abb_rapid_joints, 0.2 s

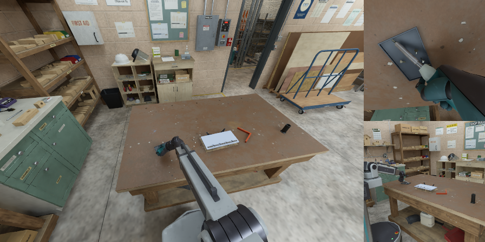R joints -11 71 61 50 -54 124, 644 251 65, 60 78 -16, -35 9 -93, 0, tips 36 65 102, 19 31 73, 5 28 74, -9 26 68, -20 27 68. Torso joints 645. Base. Camera 36 157 872, 73 -13 -67, -18 -98 0
MoveAbsJ [-10.5,70.6,61.5,49.8,-53.6,124.2], vmax, fine, tool0;
g_MoveTo 0.0;
Set_thumb [36.0,65.2,101.5];
Set_index [19.2,31.4,73.4];
Set_middle [5.4,28.4,73.9];
Set_ring [-8.6,26.1,68.3];
Set_little [-20.0,27.3,68.3];
Set_torso [645.0];
Set_base [0.0,0.0,0.0];

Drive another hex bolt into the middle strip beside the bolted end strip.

MoveAbsJ [-9.0,70.8,65.9,49.6,-58.4,119.8], vmax, fine, tool0;
Set_thumb [34.1,67.6,100.3];
Set_index [19.6,30.0,67.4];
Set_middle [5.4,28.7,73.4];
Set_ring [-7.6,26.1,60.3];
Set_little [-17.8,27.3,51.3];
Set_base [0.0,0.1,0.0];
